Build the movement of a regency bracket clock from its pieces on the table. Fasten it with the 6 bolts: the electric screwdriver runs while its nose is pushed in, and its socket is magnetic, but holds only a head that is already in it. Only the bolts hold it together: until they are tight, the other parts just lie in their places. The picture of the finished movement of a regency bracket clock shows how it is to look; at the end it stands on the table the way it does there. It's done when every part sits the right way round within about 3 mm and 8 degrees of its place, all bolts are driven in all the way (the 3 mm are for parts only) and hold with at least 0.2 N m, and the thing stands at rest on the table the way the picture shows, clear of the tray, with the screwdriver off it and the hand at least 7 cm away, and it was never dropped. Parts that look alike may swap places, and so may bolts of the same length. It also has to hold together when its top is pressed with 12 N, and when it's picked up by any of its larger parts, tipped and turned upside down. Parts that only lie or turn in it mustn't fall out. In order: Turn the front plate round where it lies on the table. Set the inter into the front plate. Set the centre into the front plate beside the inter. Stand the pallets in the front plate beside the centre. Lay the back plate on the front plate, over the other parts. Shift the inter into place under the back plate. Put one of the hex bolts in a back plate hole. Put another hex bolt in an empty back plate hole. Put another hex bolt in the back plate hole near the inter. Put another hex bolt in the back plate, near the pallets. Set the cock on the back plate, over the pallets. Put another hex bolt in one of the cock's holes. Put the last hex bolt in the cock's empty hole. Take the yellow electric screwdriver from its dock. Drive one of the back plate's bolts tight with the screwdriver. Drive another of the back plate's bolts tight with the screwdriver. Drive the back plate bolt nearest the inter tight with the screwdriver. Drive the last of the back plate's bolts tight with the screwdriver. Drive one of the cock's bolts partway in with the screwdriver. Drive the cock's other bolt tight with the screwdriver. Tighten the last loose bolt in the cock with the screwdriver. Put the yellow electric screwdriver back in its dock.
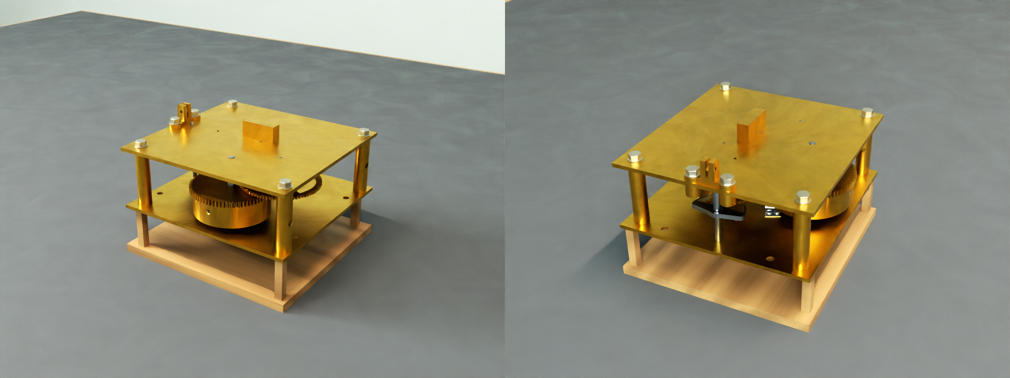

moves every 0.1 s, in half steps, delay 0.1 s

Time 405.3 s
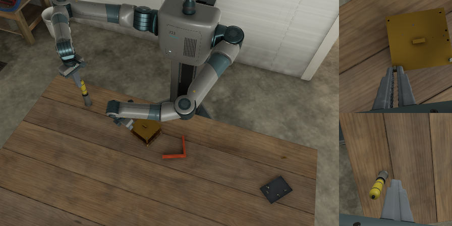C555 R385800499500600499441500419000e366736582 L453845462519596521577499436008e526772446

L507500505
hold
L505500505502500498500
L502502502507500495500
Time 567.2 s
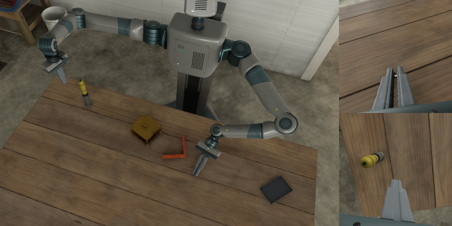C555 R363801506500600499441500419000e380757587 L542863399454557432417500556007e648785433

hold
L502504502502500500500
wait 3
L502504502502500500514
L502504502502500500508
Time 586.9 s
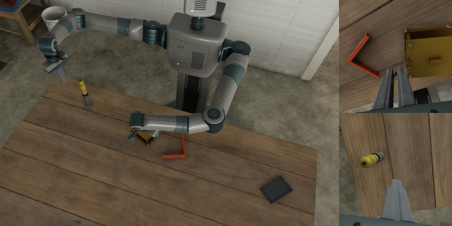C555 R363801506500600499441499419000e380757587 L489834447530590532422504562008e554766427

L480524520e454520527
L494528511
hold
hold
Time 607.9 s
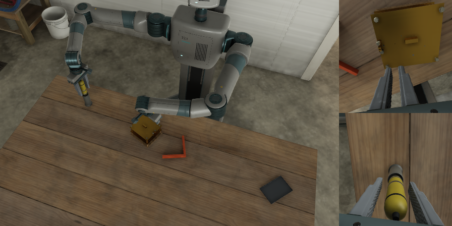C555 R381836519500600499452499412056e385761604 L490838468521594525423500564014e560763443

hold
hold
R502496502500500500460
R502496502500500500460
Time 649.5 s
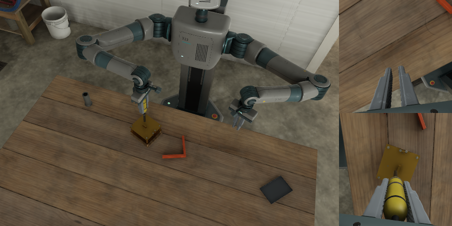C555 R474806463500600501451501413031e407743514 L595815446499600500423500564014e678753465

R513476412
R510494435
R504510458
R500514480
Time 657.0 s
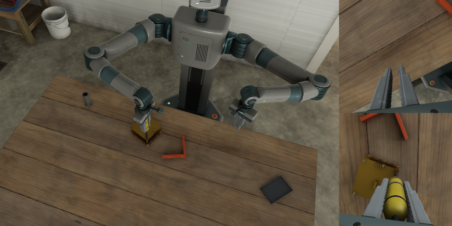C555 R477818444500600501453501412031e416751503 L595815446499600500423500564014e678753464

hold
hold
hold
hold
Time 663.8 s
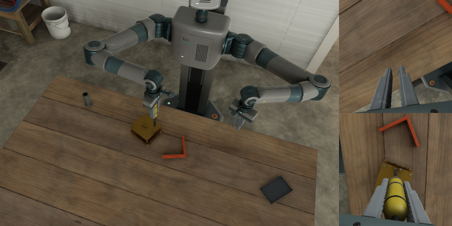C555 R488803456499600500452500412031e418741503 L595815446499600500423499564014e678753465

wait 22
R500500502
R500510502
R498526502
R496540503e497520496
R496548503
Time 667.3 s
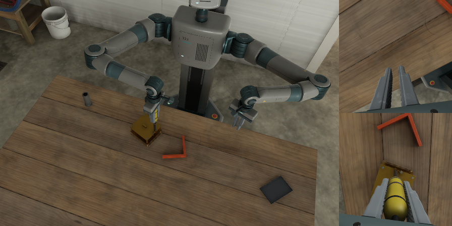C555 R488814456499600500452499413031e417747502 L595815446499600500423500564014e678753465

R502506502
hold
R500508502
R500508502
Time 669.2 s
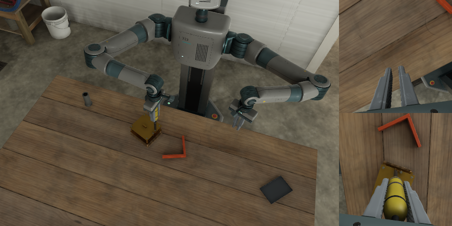C555 R489810456500600500452500412031e418745502 L595815446499600500423499564014e678753465

hold
hold
hold
hold
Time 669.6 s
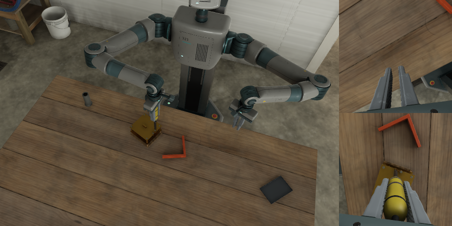C555 R488809456500600500452500412031e418744502 L595815446499600500423499564014e678753465

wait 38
R499492504
R499478504
R499464504
R498458502
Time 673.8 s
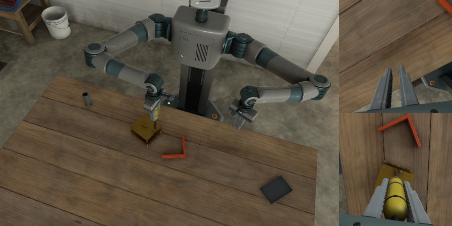C555 R488808456499600500452500412031e418744502 L595815446499600500423499564014e678753465

R498462502
hold
hold
hold
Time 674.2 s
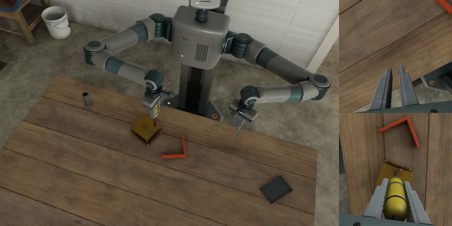C555 R488803456500600500452500412031e418741503 L595815446499600500423500564014e678753465

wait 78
R498502502
R498516502
R496532503
R497544505
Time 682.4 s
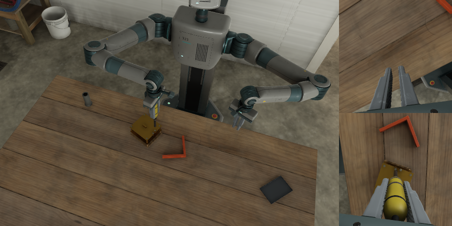C555 R488804456499600500452500412031e418741503 L595815446499600500423500564014e678753465

R499546506
R499540506
R499530504e498516498
R496520503
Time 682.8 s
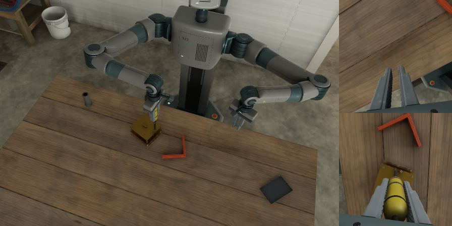C555 R488811456499600500452500413031e417746502 L595815446499600500423499564014e678753465

R496510501
R498504500
R500502500
R502500502
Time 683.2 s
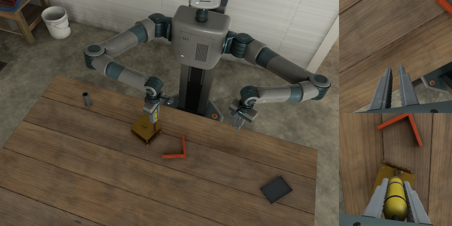C555 R488814456500600500452500412031e417747502 L595815446499600500423500564014e678752465

hold
R502500502
hold
R498502500
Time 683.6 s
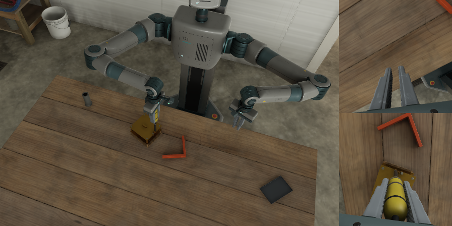C555 R488814456500600500452500412031e417747502 L595815446499600500423499564014e678752465

R496504501
hold
hold
hold
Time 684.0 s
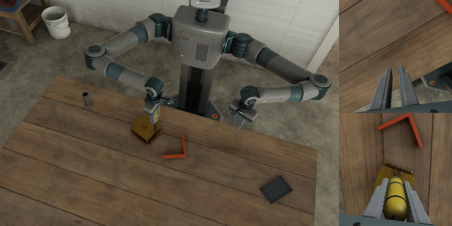C555 R488814456500600500452500412031e417748502 L595815446499600500423500564014e678752465

hold
hold
hold
hold
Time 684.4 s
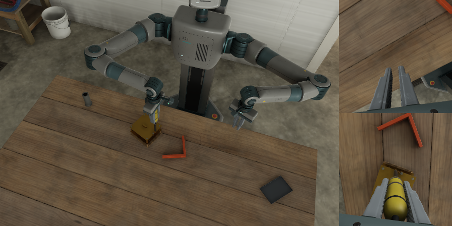C555 R488815456500600500452500412031e417748502 L595815446499600500423500564014e678752465

hold
R498502502
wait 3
R498502500
hold
hold
R498502502
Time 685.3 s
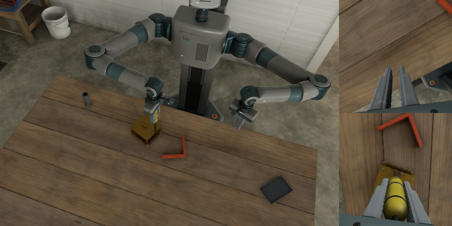C555 R488815456500600501452500412031e418748502 L595815446499600500423500564014e678752465

hold
R497502505
R495502505
hold
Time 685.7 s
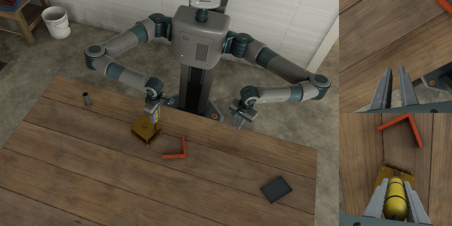C555 R489815456500600500452500412031e417748502 L595815446499600500423500564014e678752465

R493502504
hold
R494502501
R496504499
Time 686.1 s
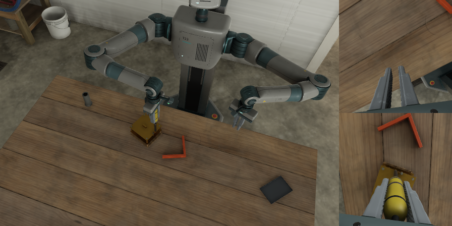C555 R488815456501600500452500412031e417748502 L595815446499600500423499564014e678752465

R498502498
R502502498
R502502500
R501502504
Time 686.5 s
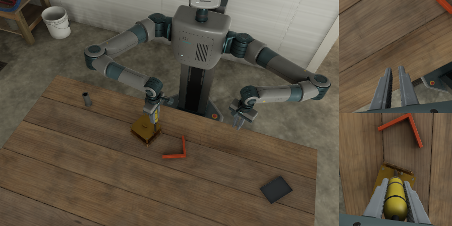C555 R488815456501600501452501412031e417748502 L595815446499600500423500564014e678752465

R497502507
R494502509
R491500508
R493500504
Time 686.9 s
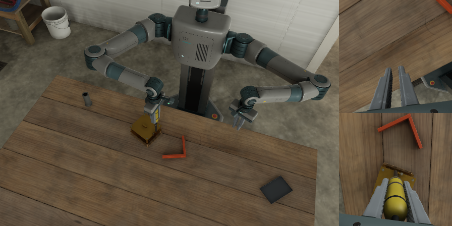C555 R489815456501600499452500412031e417748502 L595815446499600500423499564014e678752465

hold
hold
R494502503
hold
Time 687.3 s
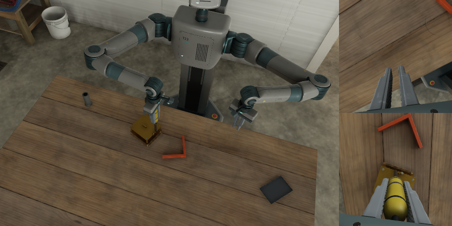C555 R489815456501600500452500412031e417748502 L595815446499600500423500564014e678752465

hold
hold
hold
hold
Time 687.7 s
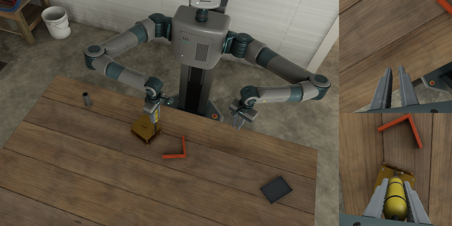C555 R489815456501600500452500412031e417748502 L595815446499600500423500564014e678752465

hold
R495500505
R494496503
R494492503
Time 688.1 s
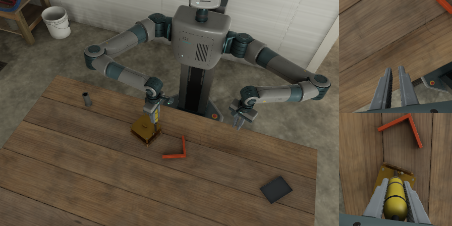C555 R489814456501600500452500412031e417748502 L595815446499600500423499564014e678752465

R494490503
R498490502
hold
hold
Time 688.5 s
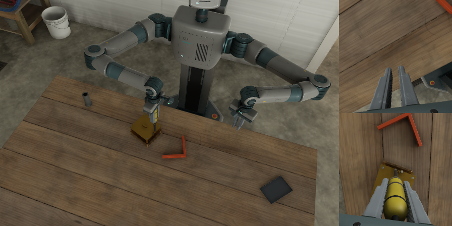C555 R488814456499600500452500413031e417747502 L595815446499600500423499564014e678752465

hold
hold
R498496502
hold
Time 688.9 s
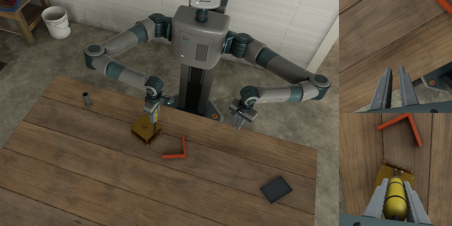C555 R488813456499600500452500412031e417747502 L595815446499600500423500564014e678752465

hold
hold
hold
hold
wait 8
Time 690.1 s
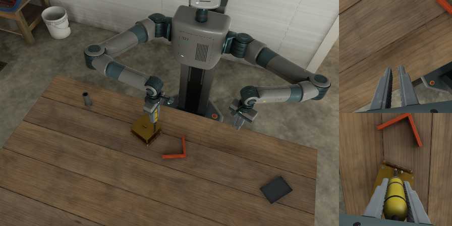C555 R488813456499600500452500412031e417747502 L595815446499600500423500564014e678752465

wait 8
R500500502
R498504502
hold
R498502502
hold
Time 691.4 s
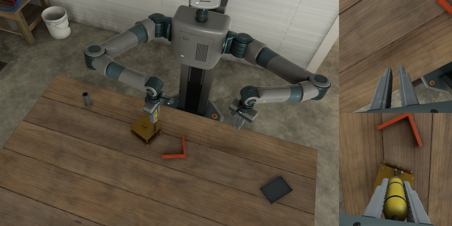C555 R488814456499600500452500412031e417747502 L595815446499600500423500564014e678752465

R500502502
R500504502
hold
hold
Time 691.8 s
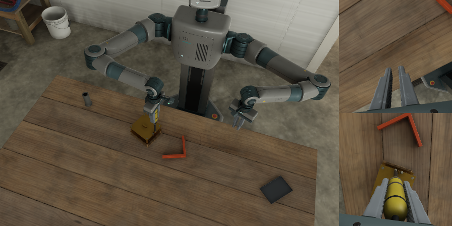C555 R488814456499600500452500412031e417747502 L595815446499600500423500564014e678752465

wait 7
R498504502
R500504502
hold
R501504504
hold
hold
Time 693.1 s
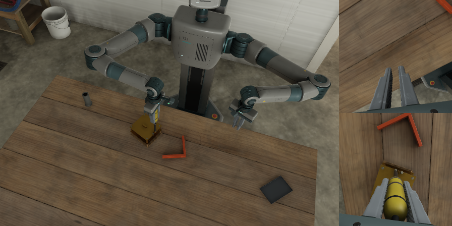C555 R488814456499600500452500413031e418747502 L595815446499600500423500564014e678752465

R497504505
hold
R494504503
R496504501
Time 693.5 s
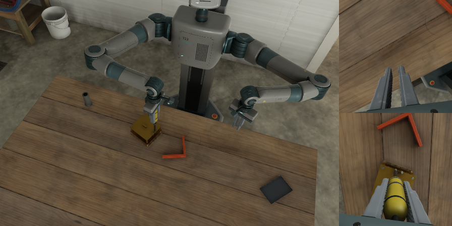C555 R488815456499600500452499412031e417748502 L595815446499600500423499564014e678752465

R496504499
R500504498
R502504498
R504504499
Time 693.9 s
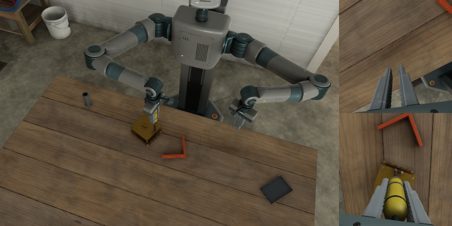C555 R488815456500600501452501412031e417748502 L595815446499600500423500564014e678752465

R505502503
R503502506
R500504508
R497504507
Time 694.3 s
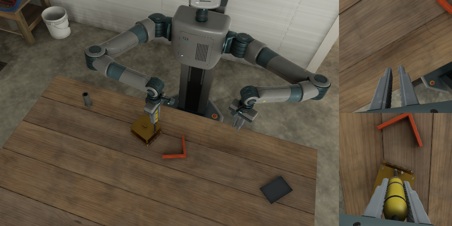C555 R488815456498600500452499413031e418748501 L595815446499600500423500564014e678752465

R493504505
R494504501
R492504500
R494504499
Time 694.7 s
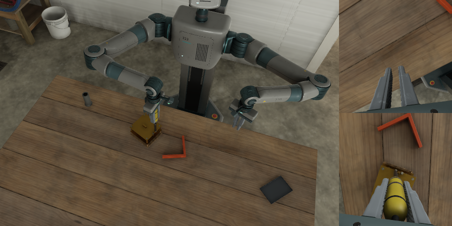C555 R488815456501600500452500412031e417748502 L595815446499600500423499564014e678752465

R498504500
hold
hold
hold
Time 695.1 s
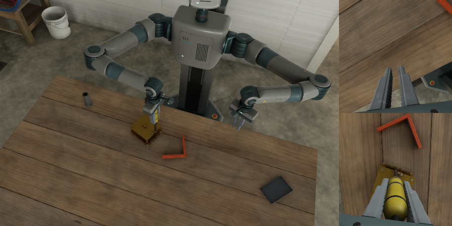C555 R489815455501600499452499412031e417748502 L595815446499600500423499564014e678752465

hold
hold
hold
hold
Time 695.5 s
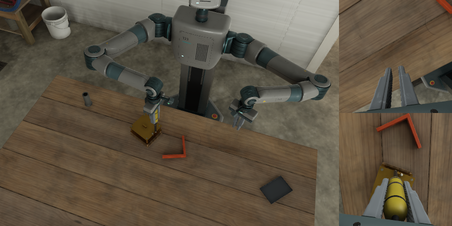C555 R489815455501600499452499412031e417748502 L595815446499600500423499564014e678752465

hold
R497502507
hold
R497498507
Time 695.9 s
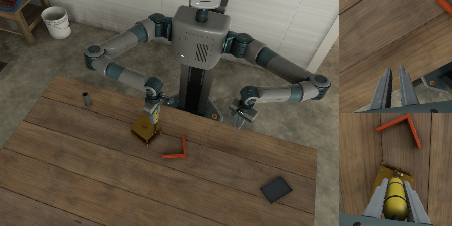C555 R489815455501600499452499412031e417748502 L595815446499600500423499564014e678752465

R497496507
R497492507
R499492506
R499492504
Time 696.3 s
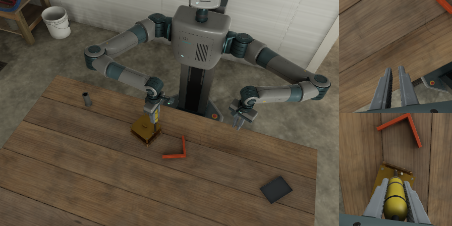C555 R488814456500600500452499412031e417748502 L595815446499600500423500564014e678752465

hold
hold
hold
hold
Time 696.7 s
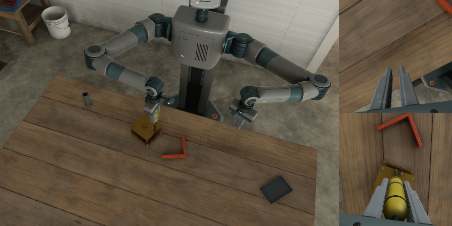C555 R488814456499600500452500412031e418747502 L595815446499600500423499564014e678752465

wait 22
R499498504
R498502502
hold
R498502502
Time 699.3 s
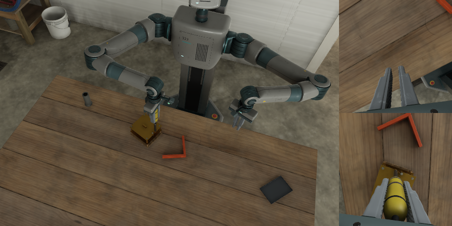C555 R488814456499600500452500412031e417748502 L595815446499600500423500564014e678752465

R499502504
R499504504
hold
hold
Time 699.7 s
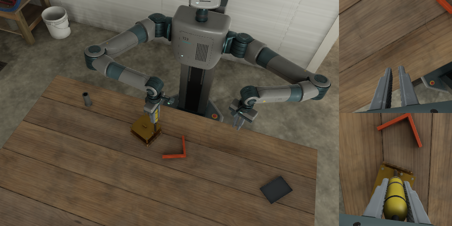C555 R489814456500600499452499412031e417748502 L595815446499600500423500564014e678752465

hold
hold
hold
hold
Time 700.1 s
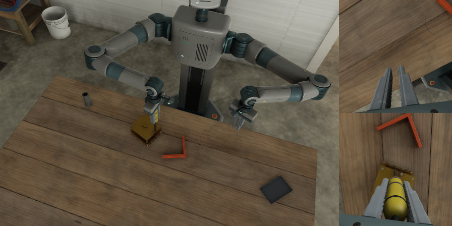C555 R489815456500600499452499412031e417748502 L595815446499600500423499564014e678752465

hold
hold
hold
hold
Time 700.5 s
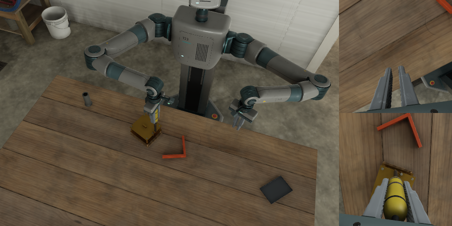C555 R489815456500600499452499412031e417748502 L595815446499600500423499564014e678752465

hold
R497504507
hold
hold
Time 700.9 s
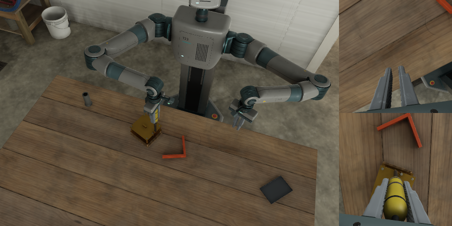C555 R489815456500600499452499412031e417748502 L595815446499600500423499564014e678752465

R495502505
R494504503
R496504501
R498504500
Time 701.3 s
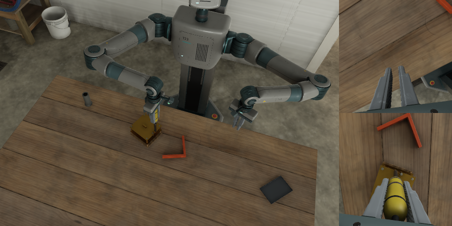C555 R488815456500600499452499412031e417748502 L595815446499600500423499564014e678752465

hold
R501504504
R502502508
R500502510
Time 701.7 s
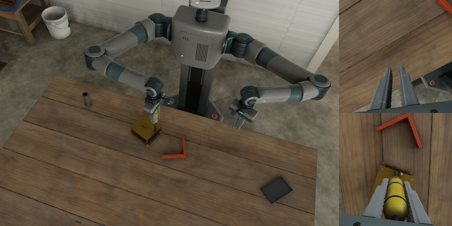C555 R489815455500600499452499413031e417748502 L595815446499600500423500564014e678752465

R498502511
R494502509
hold
R493502505
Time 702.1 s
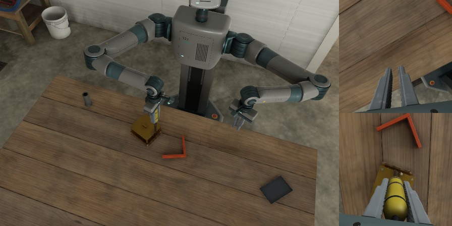C555 R489815456500600498452498412031e417748502 L595815446499600500423499564014e678752465

R494502503
R496502501
R498502500
R500502502
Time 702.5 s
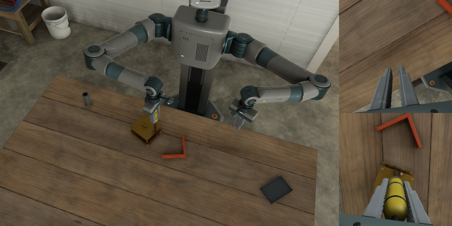C555 R488815456501600499452499412031e417748502 L595815446499600500423499564014e678752465

hold
R499502506
R497502507
R495502507
